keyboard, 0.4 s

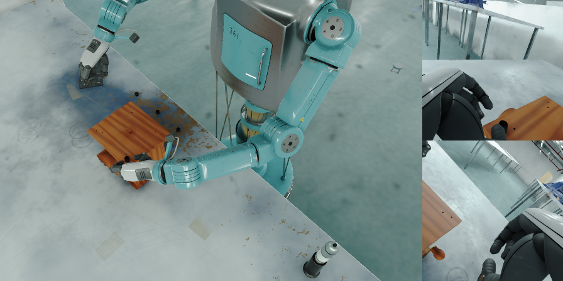R -358 801 821, -11 98 -15, -59 -18 -78, 3, tips 18 34 107, 18 60 108, 6 44 74. L -230 854 561, -41 56 72, 88 4 47, 16, tips 17 -25 106, 18 -68 108, 6 -44 74. Base. Camera 1042, 1 80 59, 100 -1 0

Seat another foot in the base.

R> d13 f4 z2 thumb 0 -2 0 index 0 1 0 L> d7 r1 s4 k2 l1
